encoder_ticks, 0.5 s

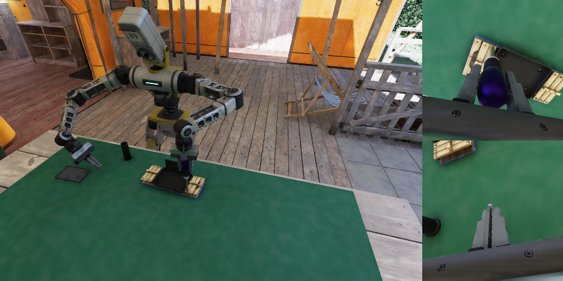R joints 61 48 -81 78 -57 58 -75, 479 -154 75, -3 73 -68, 99 -6 -10, 2. L joints 101 61 -107 96 -86 82 43, 457 329 180, 0 0 -100, 15 -99 0, 35. Torso joints 410. Base. Camera 1111 638 852, -78 -23 -59, -30 95 2
2746,2594,1122,2933,1400,2710,1197,2,3197,2741,827,3143,1072,2976,2537,35,410,0,0,2048

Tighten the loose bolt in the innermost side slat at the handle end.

2723,2505,1125,2964,1411,2615,1162,0,3190,2740,824,3142,1070,2968,2537,0,410,0,0,2048
